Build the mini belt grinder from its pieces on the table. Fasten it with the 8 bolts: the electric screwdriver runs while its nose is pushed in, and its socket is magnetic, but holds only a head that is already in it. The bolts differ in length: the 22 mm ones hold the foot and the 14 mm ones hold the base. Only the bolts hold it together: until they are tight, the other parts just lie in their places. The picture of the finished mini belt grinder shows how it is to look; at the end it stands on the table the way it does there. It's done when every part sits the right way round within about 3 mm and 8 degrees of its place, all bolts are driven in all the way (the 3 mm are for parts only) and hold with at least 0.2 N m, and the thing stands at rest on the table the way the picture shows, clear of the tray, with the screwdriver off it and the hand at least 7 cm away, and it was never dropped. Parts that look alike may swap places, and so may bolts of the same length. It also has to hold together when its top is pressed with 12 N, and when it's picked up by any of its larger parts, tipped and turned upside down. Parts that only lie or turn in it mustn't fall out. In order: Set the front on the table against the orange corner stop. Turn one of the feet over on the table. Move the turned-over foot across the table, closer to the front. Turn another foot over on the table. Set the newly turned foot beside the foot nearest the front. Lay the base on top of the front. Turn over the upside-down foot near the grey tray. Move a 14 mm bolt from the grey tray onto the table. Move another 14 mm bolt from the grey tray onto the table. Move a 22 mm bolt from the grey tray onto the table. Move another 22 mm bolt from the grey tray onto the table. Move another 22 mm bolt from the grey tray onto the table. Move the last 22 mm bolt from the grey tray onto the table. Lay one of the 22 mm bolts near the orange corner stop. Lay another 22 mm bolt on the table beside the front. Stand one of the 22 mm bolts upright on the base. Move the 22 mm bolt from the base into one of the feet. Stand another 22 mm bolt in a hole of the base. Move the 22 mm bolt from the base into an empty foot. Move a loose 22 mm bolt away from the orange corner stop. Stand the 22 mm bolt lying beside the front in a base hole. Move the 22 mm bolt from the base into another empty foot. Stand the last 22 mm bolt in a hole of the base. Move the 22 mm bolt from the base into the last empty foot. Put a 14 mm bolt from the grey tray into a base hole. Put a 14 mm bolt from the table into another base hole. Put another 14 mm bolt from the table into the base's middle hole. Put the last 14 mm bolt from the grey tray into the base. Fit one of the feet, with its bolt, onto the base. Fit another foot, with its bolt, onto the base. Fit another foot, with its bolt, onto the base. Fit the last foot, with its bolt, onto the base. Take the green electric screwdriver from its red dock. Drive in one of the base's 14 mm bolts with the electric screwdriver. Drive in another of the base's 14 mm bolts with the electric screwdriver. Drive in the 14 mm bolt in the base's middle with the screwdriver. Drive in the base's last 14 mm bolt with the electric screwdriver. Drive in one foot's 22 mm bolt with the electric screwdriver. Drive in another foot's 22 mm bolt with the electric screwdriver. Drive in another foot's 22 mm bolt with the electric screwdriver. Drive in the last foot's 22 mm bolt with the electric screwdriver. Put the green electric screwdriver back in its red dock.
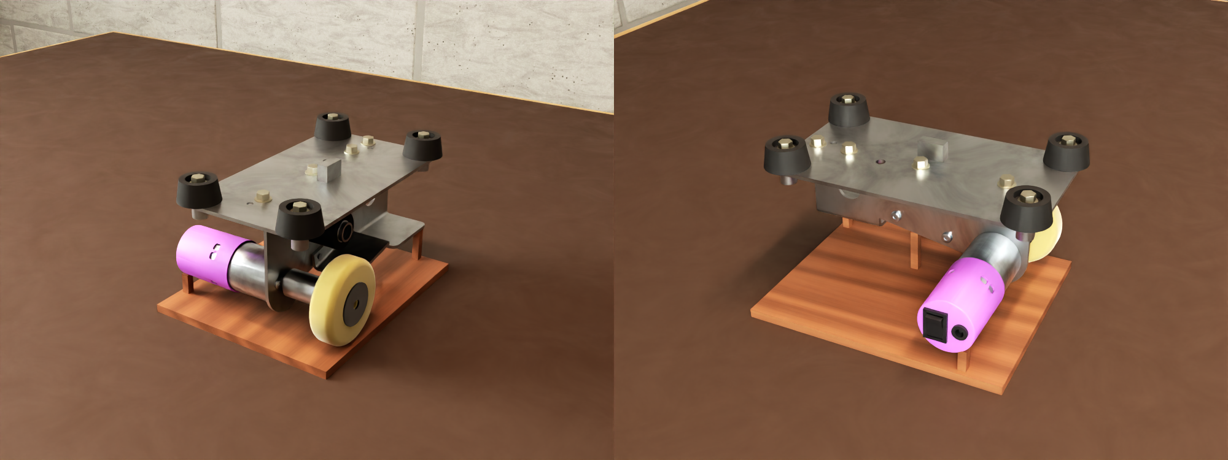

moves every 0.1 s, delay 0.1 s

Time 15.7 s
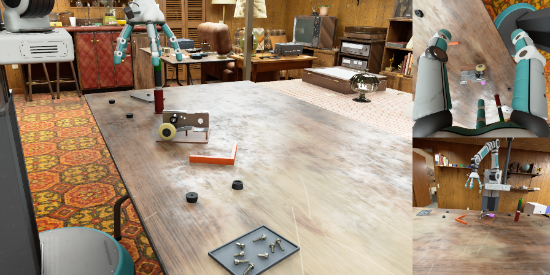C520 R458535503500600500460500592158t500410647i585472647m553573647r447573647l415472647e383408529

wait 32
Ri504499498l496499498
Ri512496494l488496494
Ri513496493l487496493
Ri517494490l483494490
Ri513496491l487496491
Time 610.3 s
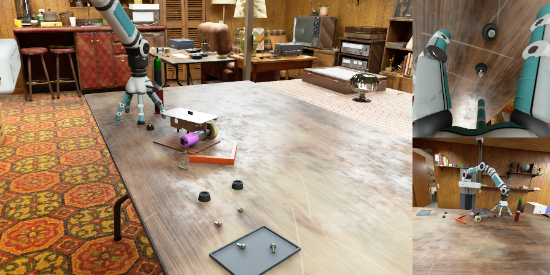C520 R435601584499600500401499511158t500410646i613463629m553573647r448573647l387464629e406474509

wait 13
R500496497500502499500t500504500m498498500r501498500
R502492494500506499500t500508500m496495500r503495500
R503486489501512500500t500510500m495493500r505493500
R506479482500520500500t500511500m494492500r506492500
R509472476500526500500t500509500m494492499r506492499
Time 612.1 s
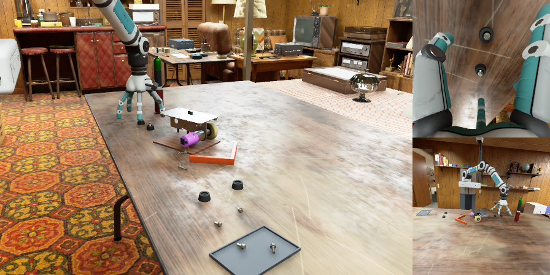C520 R436598581500600500402500520150t500417647i613463629m549568647r451568647l387464629e407470508

R513466471500531500500t500507500m494491499r506491499
R516464468500535500500t500505500m494491500r506491500
R516465466499537500500t500505500m494491500r506491500
R515471463499538500500t500506500m493491500r507491500
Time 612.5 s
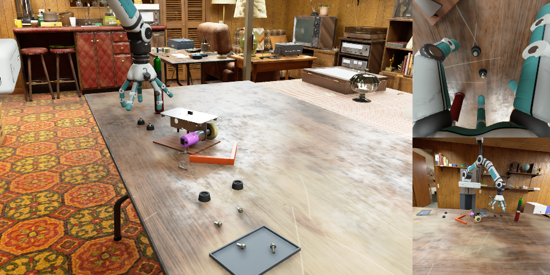C520 R442585570500600501421500561126t500428647i613463629m541557646r458557646l387464629e409455500

R516479460499539500500t500507500m493491500r507491500
R517486456500539500500t500508500m493491500r507491500
R517491453500538500500t500508500m493491500r507491500
R517494451499537500500t500508500m493490500r507490500
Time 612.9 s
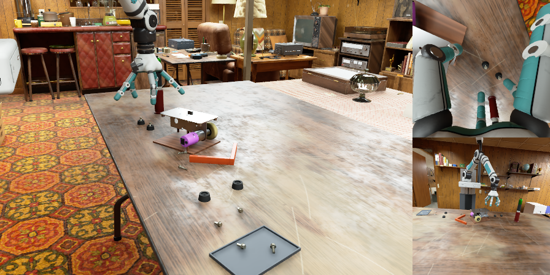C520 R449576554500600500467500594103t500436647i613463629m533546646r466546647l387464629e411442490

R518497451499536500500t500508500m493490500r507490500
R519498452500536500500t500509500m493490500r507490500
R518499452500536500500t500510500m493490500r507490500
R516499452500536500500t500510500m493491500r507491500
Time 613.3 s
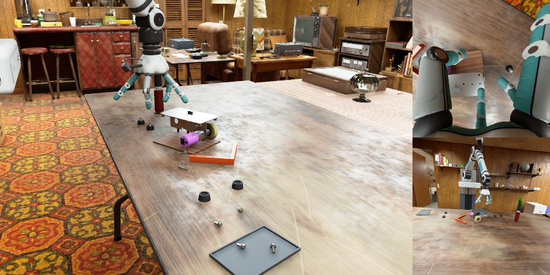C520 R457574533500600500521500598078t500446647i613463629m525535647r474535647l387464629e415435480

R516499453499537500500t500511500m493491500r507491500
R518499454499537500500t500511500m493490500r507490500
R520499454500536500500t500511500m493490500r507490500
R521501454500537500500t500511500m493490500r507490500
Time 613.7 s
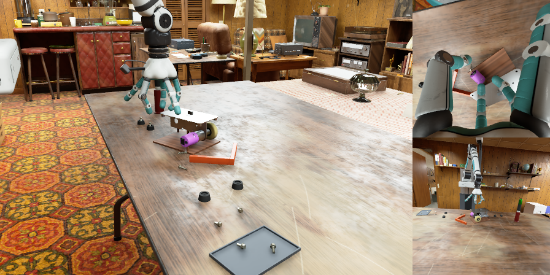C520 R465574513500600500569501572051t500460647i613463629m517524647r482524647l387464629e420431471

R520505454499538500500t500511500m497495500r503495500
R518511455499537500500t500511500m497495500r504495500
R516517458500537499500t500511500
R514525461500537499500t500504499i499500500m498498499r502498499
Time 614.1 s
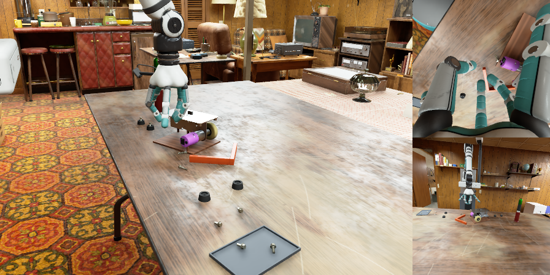C520 R474577494499600500597501524028t500473647i613463629m512516647r488516647l387464629e426431462

R513532464500537500500t500504498i498501502m497496498r503496498l502501502
R513534468500535500500t500504497i495502505m496495497r503495497l506502505
R511531471499531500500t500504498i494502505m497496498
R508525476499525499500i494502505l506502505
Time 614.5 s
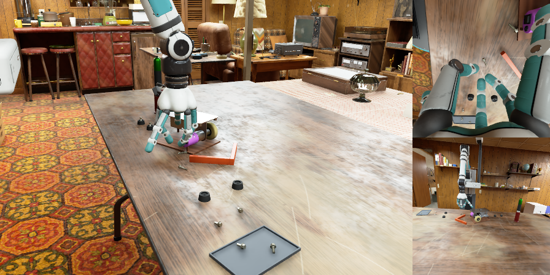C520 R481590479499600500595501470017t500480645i611464630m509512646r491512646l389464631e436438458

R505517483500518499500i494502505l506502505
R504510489500511499500i494502505r501500500l506502505
Ri494502504l506502504
R500500498500501500500i496501503l506502504
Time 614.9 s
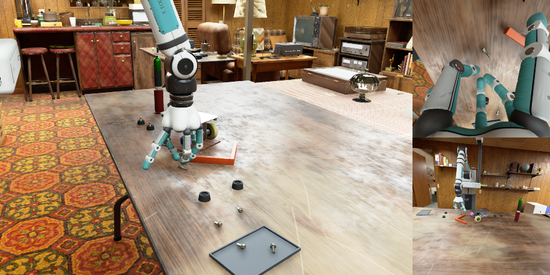C520 R484598472499600500583501444012t500483644i604466637m507510645r492510644l397467637e442444455

Ri498501501l505501503
Ri497501502l505501503
Ri498501501l504501502
Ri497501501
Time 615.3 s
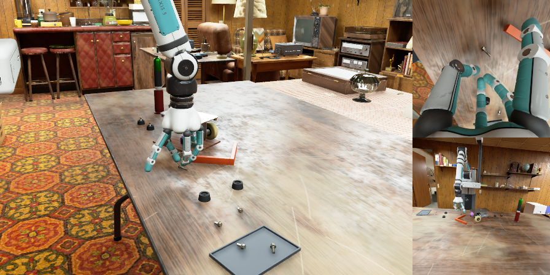C520 R484599471499600500582501443012t500483644i600467640m507510645r493510645l402468641e443444455

Ri498501501l502501501
Ri497501502
Ri497501502
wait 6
Rt500499501i505498497m501502500r499502500l496498497
Rt500498502i512496492m503505501r497505501l488496492
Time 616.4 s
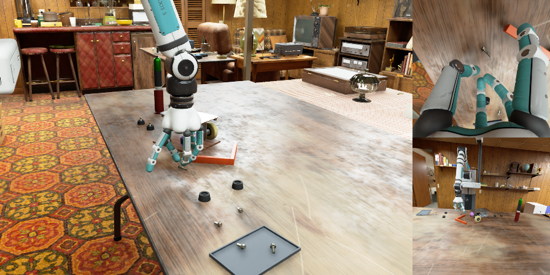C520 R484599471499600500582501443012t500483644i594470643m507510645r493510645l406470643e442444455

Rt500497502i516495488m505507502r495507502l487496491
Ri514495489l488496491
Rt500498501i509497492l491497493
hold
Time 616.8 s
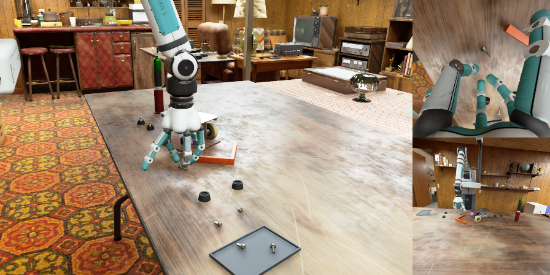C520 R484599471499600500582501443024t500480646i610464632m512516646r488516646l393465633e442444455

Rl496499497
Rt500503500m498498500r502497500
Rt500502499m499499499r501499499
Rt500505498i498501502m497496498r503496498l503501502
Rt500505498i496502504m497496498r503496498l506502505
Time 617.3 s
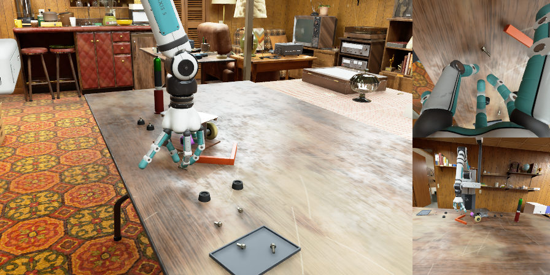C520 R484599471499600500582501443024t500480646i612463629m512516647r488516647l387463629e442444455

Ri494502505l506502505
Ri494502505l506502505
Ri494502505m499499500l506502505
Rt500501500i494502505m499499500r501499500l506502505
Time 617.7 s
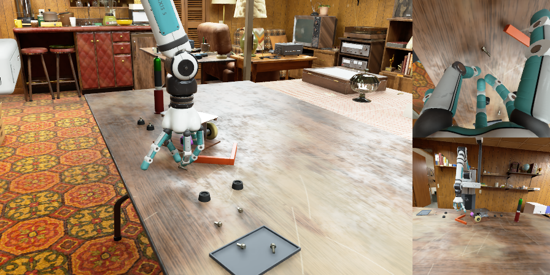C520 R484599471499600500582501443013t500486644i607465634m509512645r491512645l393466635e442444455

Ri494502504l506502504
Ri494502504l505502503
Rt500497502i511496491m502502502r498503502l490497491
Rr498503502l488496491
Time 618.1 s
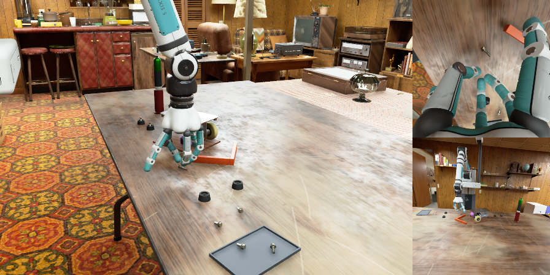C520 R484599471499600500582501443011t500486644i600468639m508511645r492511645l401468640e442444455

Rl489496491
Rl494498495
hold
Rl497499497
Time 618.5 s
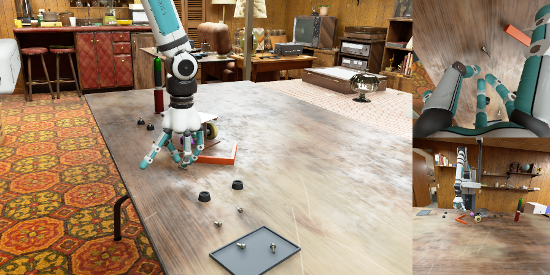C520 R484599471499600500582501443017t500484646i612463629m510513646r490514646l390464631e442444455

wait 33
R499501503
R498504509
R497508516500500499500
R497510520500501499500
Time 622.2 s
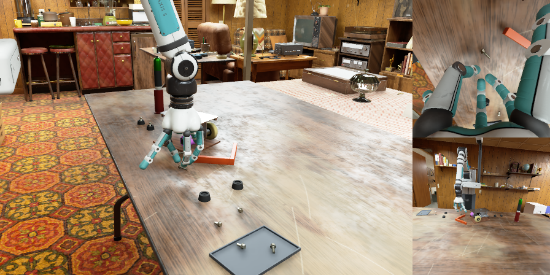C520 R483599473499600500582501443017t500483646i613463629m510513646r490514647l389464631e443445456

R497511517
R497512511
R498511505
R499507502
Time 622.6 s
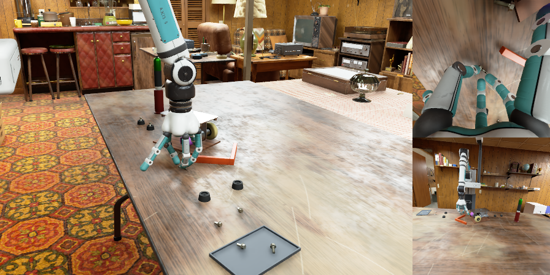C520 R482604480500600499582500442017t500483646i613463629m510513646r490514647l389464631e443450462

hold
Rm501501501
hold
hold
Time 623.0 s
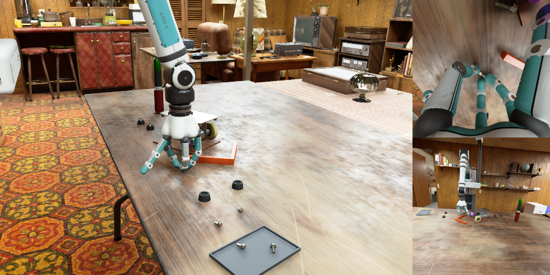C520 R482607481500600500582500443017t500483646i613463629m510513646r490514647l389464631e444451463

hold
hold
R500500499
hold
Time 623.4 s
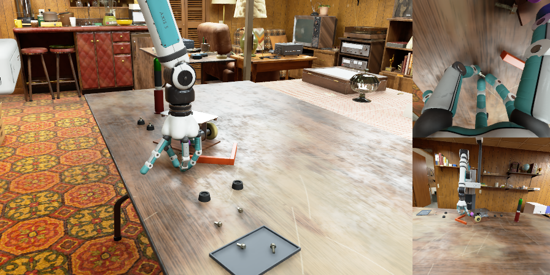C520 R482607481500600500582500443018t500483646i613463629m510513647r490514647l389464631e444451462

hold
R499500499t500502500m499498500r501498500l498499498
Rt500505500m497496500r503496500
hold
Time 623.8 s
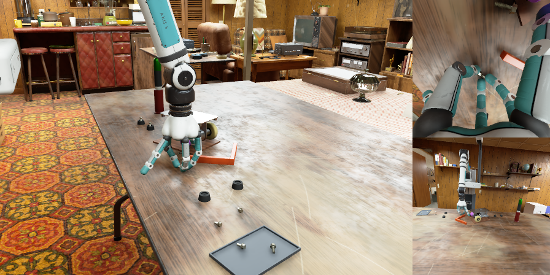C520 R482607481500600500582500443017t500483646i613463629m510513646r490514647l389464631e444451462

Rt500505500m497496500r503496500
Rt500501499m499499499r501499499
Rt500504498i498501502m498497498r502497498l501500501
Rt500505496i494502505m497497497r503496497l504502504
